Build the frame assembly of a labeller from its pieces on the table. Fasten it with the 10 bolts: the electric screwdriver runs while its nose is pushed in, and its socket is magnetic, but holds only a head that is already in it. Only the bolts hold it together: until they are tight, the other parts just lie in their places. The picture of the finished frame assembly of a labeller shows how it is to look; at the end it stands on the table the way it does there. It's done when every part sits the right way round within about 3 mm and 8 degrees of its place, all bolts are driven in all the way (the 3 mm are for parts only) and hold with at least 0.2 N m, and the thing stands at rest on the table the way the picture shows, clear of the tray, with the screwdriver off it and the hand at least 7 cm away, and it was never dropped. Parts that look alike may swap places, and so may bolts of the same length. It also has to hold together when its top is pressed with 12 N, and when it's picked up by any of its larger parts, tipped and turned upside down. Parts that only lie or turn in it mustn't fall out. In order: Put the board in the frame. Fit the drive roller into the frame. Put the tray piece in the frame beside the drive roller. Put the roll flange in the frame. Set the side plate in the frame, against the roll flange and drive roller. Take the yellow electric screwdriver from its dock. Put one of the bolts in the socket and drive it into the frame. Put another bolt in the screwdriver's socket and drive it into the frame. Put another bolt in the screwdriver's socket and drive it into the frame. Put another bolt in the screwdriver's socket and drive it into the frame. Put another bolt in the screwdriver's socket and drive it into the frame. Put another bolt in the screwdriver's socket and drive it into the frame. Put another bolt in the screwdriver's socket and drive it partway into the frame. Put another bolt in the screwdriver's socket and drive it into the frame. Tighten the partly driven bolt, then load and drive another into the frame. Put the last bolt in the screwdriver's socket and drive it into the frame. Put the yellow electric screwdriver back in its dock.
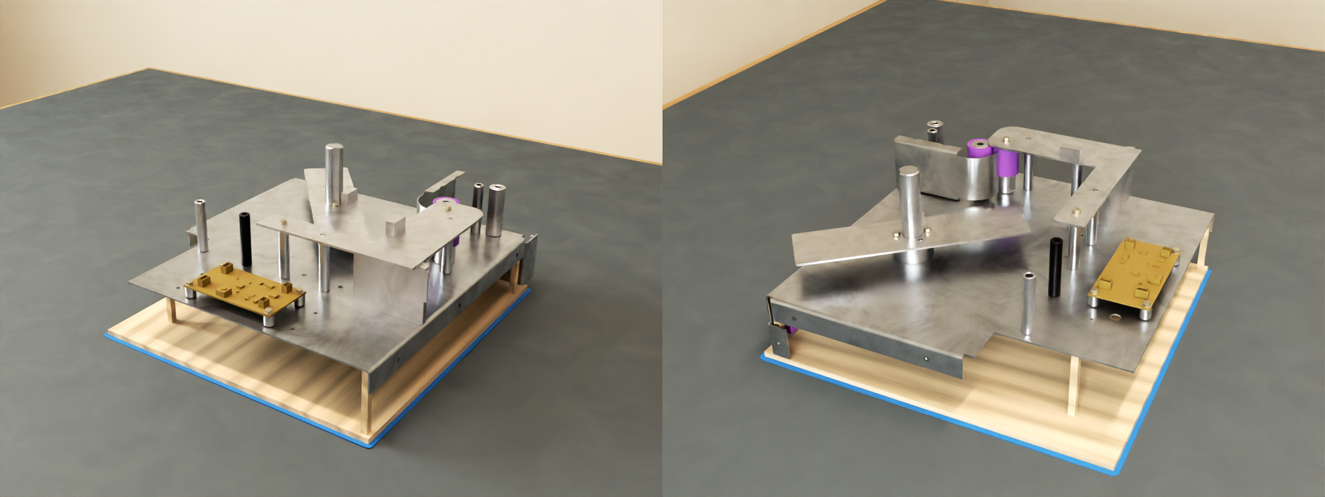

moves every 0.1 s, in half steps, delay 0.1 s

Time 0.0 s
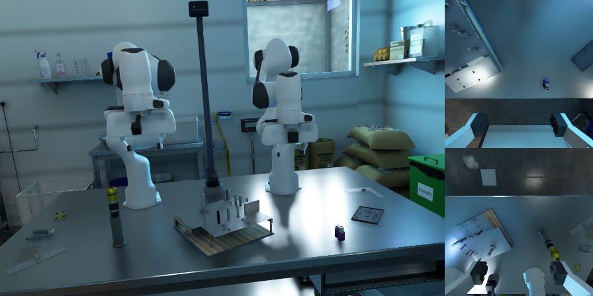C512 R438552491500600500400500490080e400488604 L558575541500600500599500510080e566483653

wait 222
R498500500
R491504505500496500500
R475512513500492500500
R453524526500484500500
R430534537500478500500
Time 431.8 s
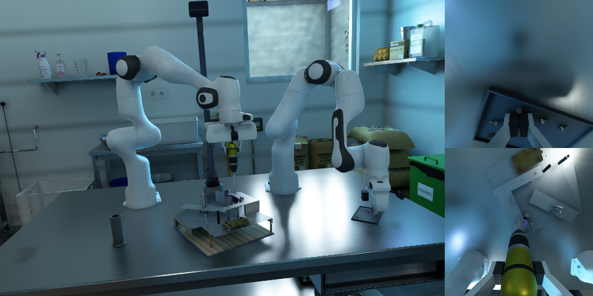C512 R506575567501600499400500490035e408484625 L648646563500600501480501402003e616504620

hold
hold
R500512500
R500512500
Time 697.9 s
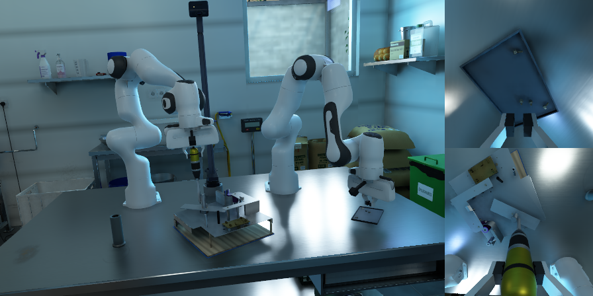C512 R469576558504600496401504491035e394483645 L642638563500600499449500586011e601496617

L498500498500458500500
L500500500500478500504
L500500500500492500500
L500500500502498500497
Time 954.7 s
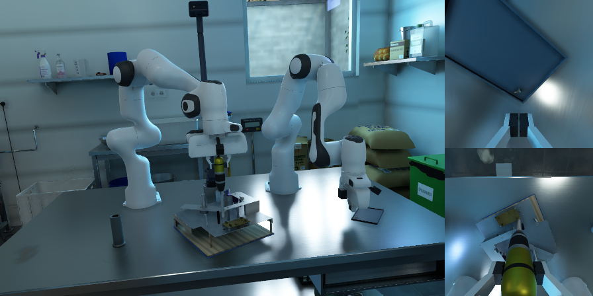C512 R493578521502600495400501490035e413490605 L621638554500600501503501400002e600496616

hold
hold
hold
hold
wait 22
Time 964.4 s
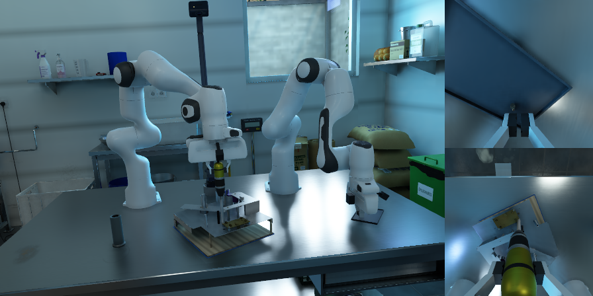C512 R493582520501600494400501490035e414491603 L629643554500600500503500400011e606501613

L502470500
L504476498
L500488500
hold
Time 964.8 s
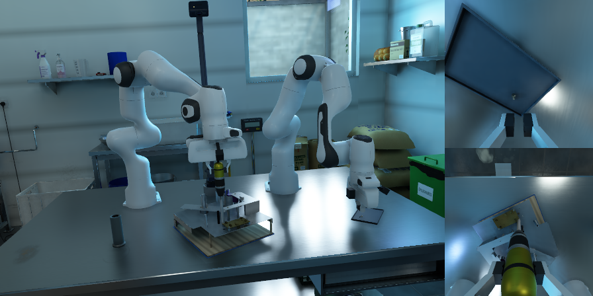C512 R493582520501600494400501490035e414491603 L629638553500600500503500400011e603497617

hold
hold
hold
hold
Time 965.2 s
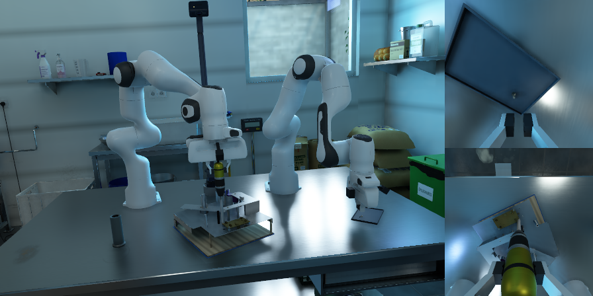C512 R493582520501600494400501490035e414491603 L629638554499600501503501400011e603497617

hold
hold
hold
hold
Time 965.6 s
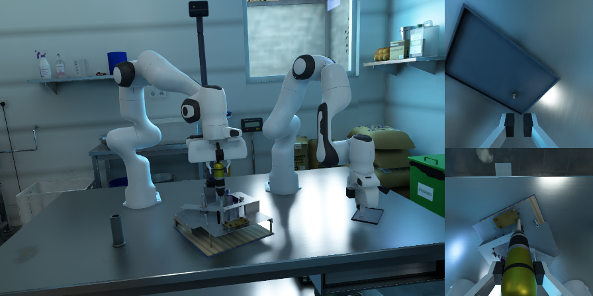C512 R493582520501600495400501490035e414491603 L629638554499600501503501400011e603497617

hold
hold
hold
hold
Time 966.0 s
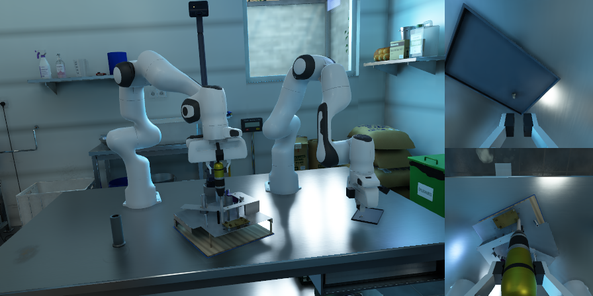C512 R493582520501600494400501490035e414491603 L629638554499600501503501400011e603497617

hold
hold
hold
hold
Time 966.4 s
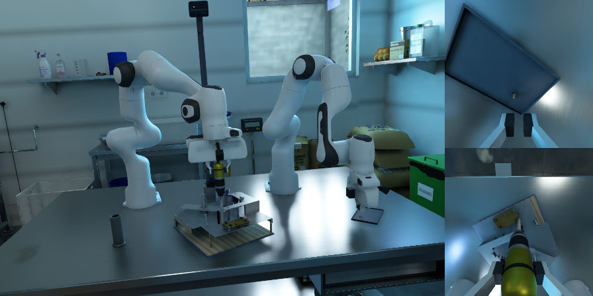C512 R493582520501600494400501490035e414491603 L629638554499600501503501400011e603497617

hold
hold
hold
hold
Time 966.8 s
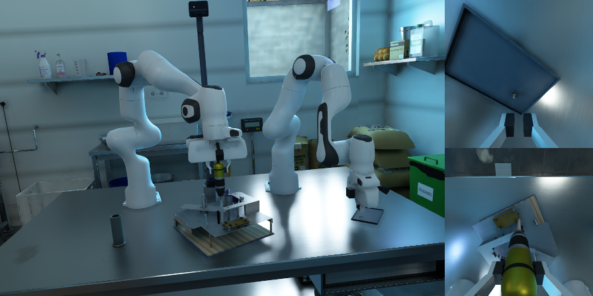C512 R493582520501600494400501490035e414491603 L629638554499600501503501400011e603497617

hold
hold
hold
hold
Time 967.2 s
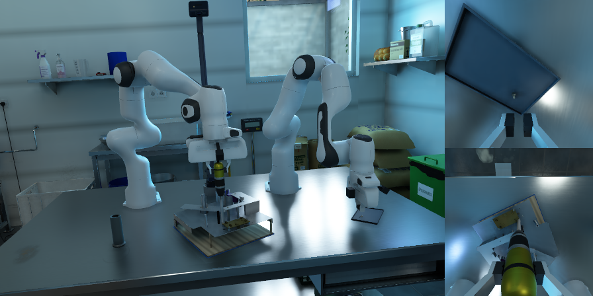C512 R493582520501600494400501490035e414491603 L629638554499600501503501400011e603497617

hold
hold
hold
hold
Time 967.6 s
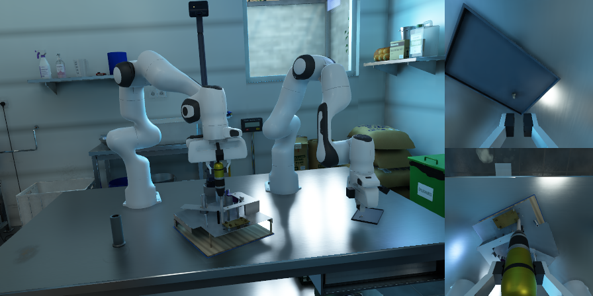C512 R493582520501600495400501490035e414491603 L629638554499600501503501400011e603497617

hold
hold
hold
hold
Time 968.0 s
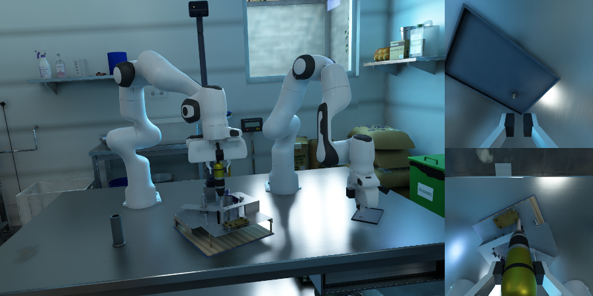C512 R493582520501600494400501490035e414491603 L629638554499600501503501400011e603497617

hold
hold
hold
hold
hold
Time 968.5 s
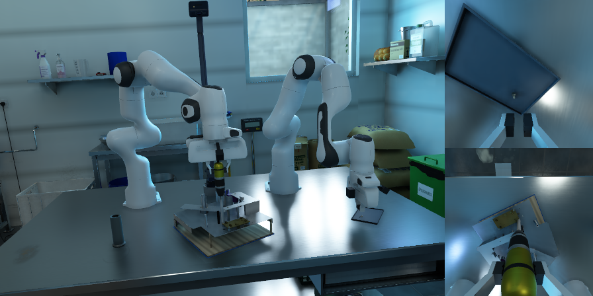C512 R493582520501600494400501490035e414491603 L629638554499600501503501400011e603497617

hold
hold
hold
hold
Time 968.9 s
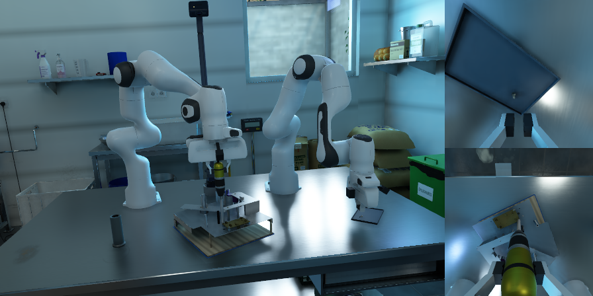C512 R493582520501600495400501490035e414491603 L629638554499600501503501400011e603497617

hold
hold
hold
hold
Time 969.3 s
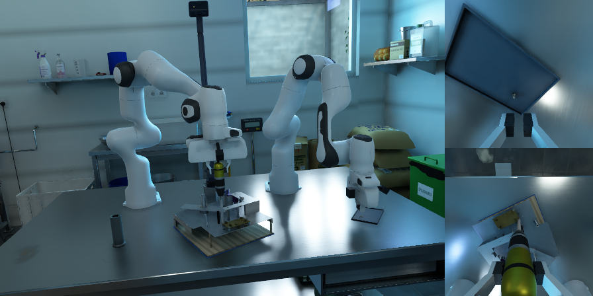C512 R493582520501600494400501490035e414491603 L629638554499600501503501400011e603497617

hold
hold
hold
hold
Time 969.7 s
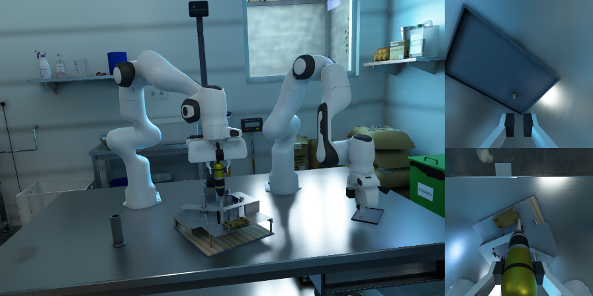C512 R493582520501600494400501490035e414491603 L629638554499600501503501400011e603497617

hold
hold
hold
hold
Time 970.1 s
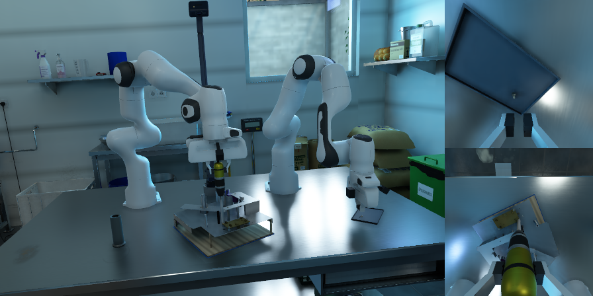C512 R493582520501600494400501490035e414491603 L629638554499600501503501400011e603497617

hold
hold
hold
L500504500
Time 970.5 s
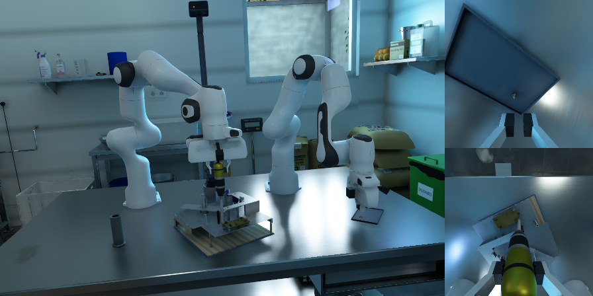C512 R493582520501600495400501490035e414491603 L629638554499600501503501400011e603497617

L500508502
L501518506500498500500
L503528510500496500500
L501532508
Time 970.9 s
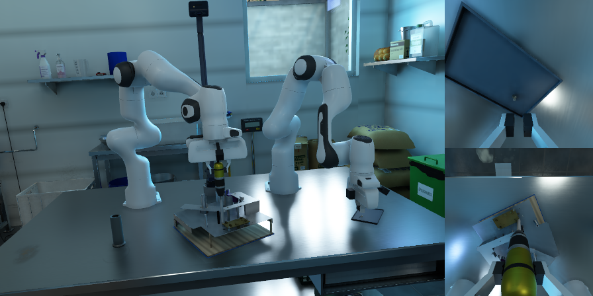C512 R493582520501600494400501490035e414491603 L629639554500600500503500400011e604498616

L500528504
L500520502
L500512502
hold
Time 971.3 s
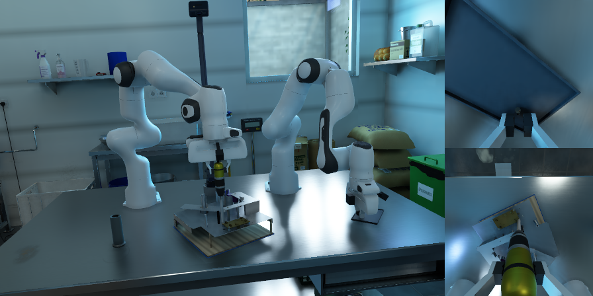C512 R493582520501600494400501490035e414491603 L630645555499600501505501400011e606501613

hold
L500500500500498500497
hold
hold
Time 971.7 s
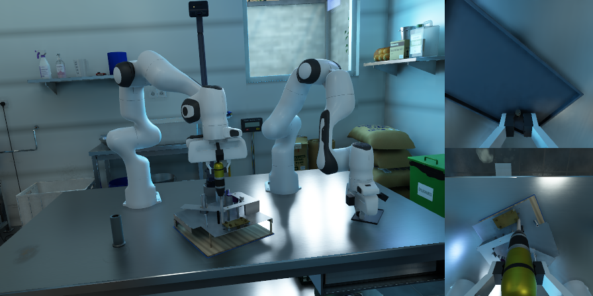C512 R493582520501600494400501490035e414491603 L629646555499600501505501400008e607502612

hold
hold
hold
hold
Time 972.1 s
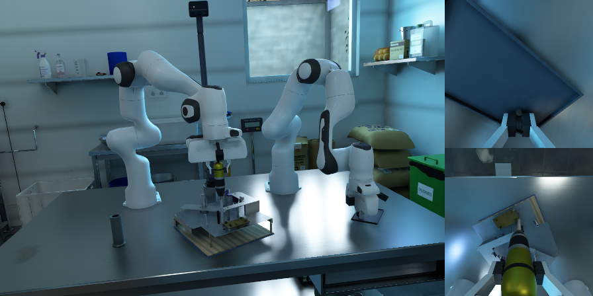C512 R493582520501600494400501490035e414491603 L629646555499600501506501400007e606502612

hold
L502496500
L504496500
L504496498
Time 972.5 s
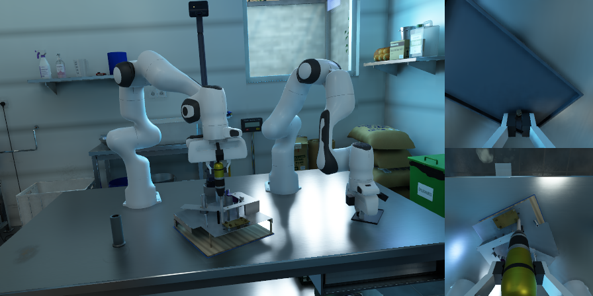C512 R493582520501600494400501490035e414491603 L630646555499600501506501400007e606502612

L501500496
L501502496
L500504498
hold
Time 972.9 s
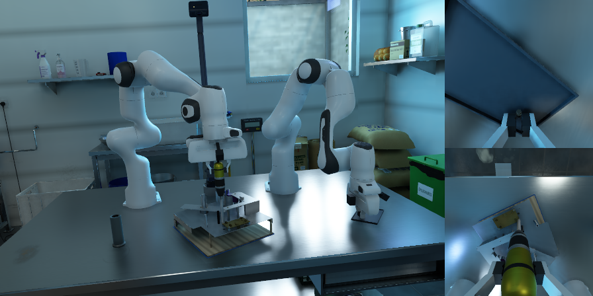C512 R493582520501600495400501490035e414491603 L630645555499600501506501400007e607502612

L500502500500500500504
L500500500
L500500500
hold
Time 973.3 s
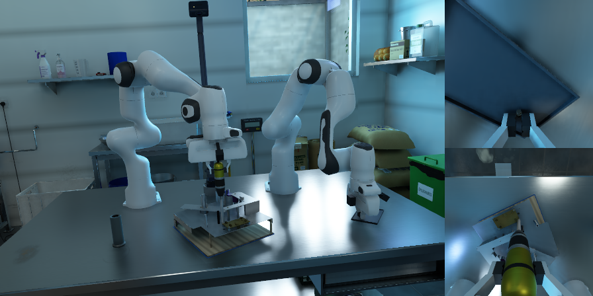C512 R493582520501600494400501490035e414491603 L630646555499600501506501400009e607502612

hold
hold
hold
L498498500
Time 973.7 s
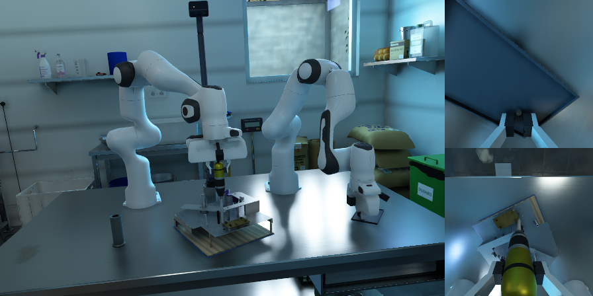C512 R493582520501600494400501490035e414491603 L630646555499600501506501400011e607502612

L496498500
L494498501
L492498501
L494496499
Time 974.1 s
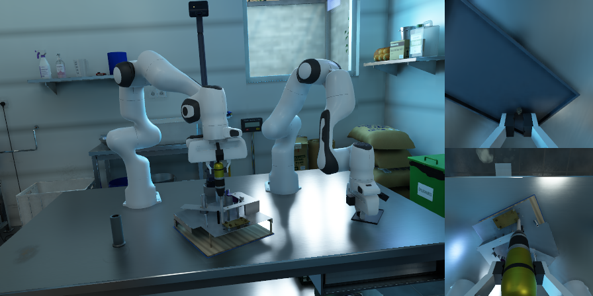C512 R493582520501600494400501490035e414491603 L629646555499600501506501400011e606502612

L496498499
hold
hold
hold
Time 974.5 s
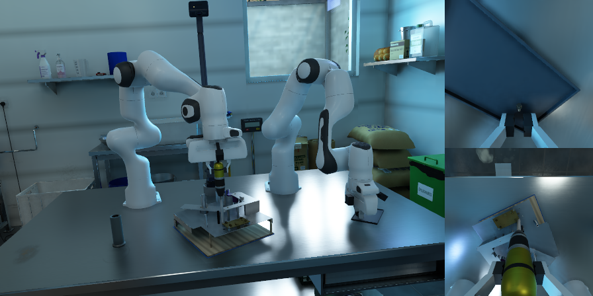C512 R493582520501600494400501490035e414491603 L628645555499600501506501400011e606501612

hold
hold
hold
hold
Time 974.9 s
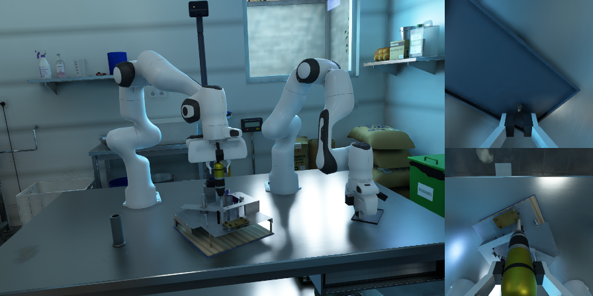C512 R493582520501600495400501490035e414491603 L628645555499600501506501400011e606501612

hold
hold
hold
hold
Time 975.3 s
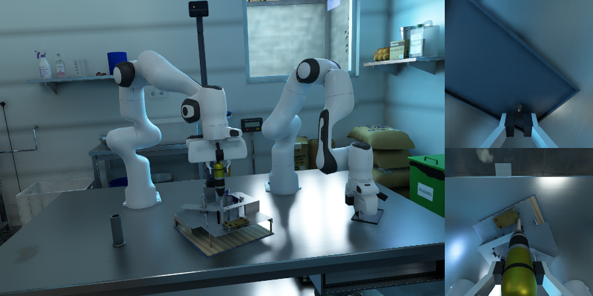C512 R493582520501600494400501490035e414491603 L628645555499600501506501400011e606501612

hold
hold
hold
hold
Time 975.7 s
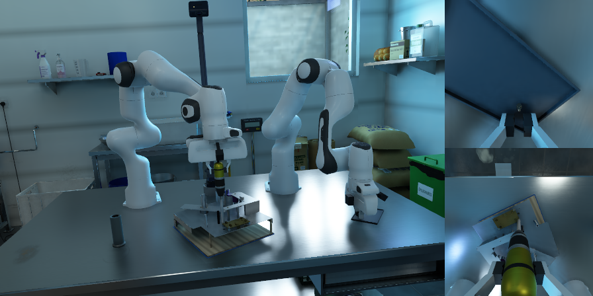C512 R493582520501600494400501490035e414491603 L628645555499600501506501400011e606501612

hold
hold
hold
hold
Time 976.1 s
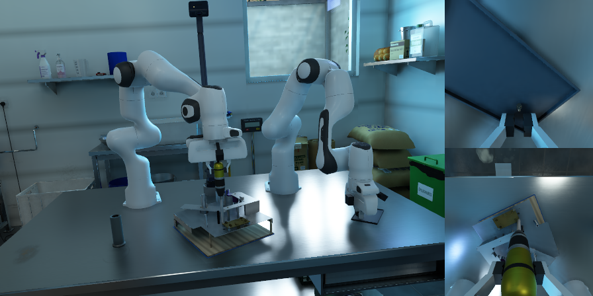C512 R493582520501600494400501490035e414491603 L628645555499600501506501400011e606501612

hold
hold
hold
hold
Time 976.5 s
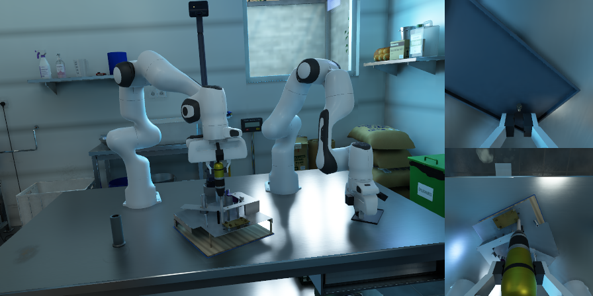C512 R493582520501600494400501490035e414491603 L628645555499600501506501400011e606501612

hold
hold
hold
hold
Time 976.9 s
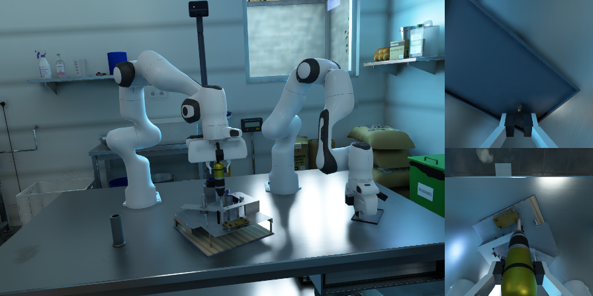C512 R493582520501600494400501490035e414491603 L628645555499600501506501400011e606501612

hold
hold
hold
hold
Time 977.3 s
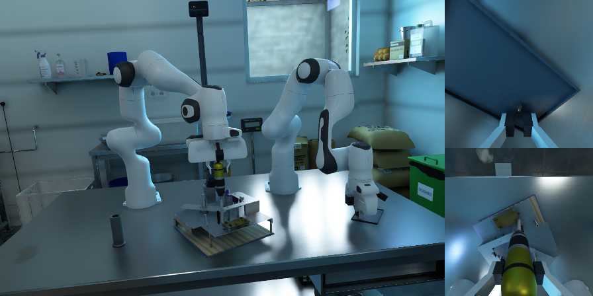C512 R493582520501600494400501490035e414491603 L628645555499600501506501400011e606501612

hold
hold
hold
hold
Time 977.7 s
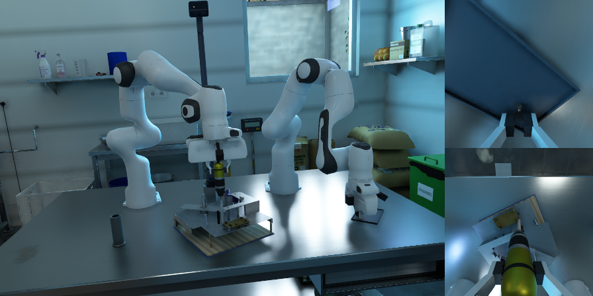C512 R493582520501600494400501490035e414491603 L628645555499600501506501400011e606501612

hold
hold
hold
hold
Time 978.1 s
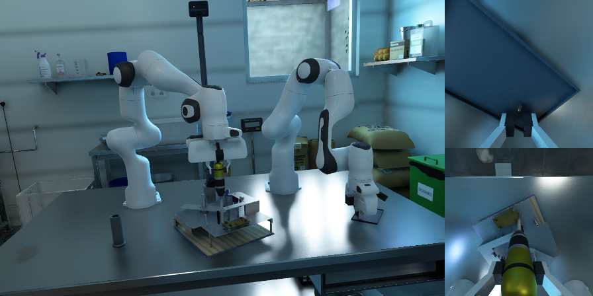C512 R493582520501600494400501490035e414491603 L628645555499600501506501400011e606501612

hold
hold
hold
hold
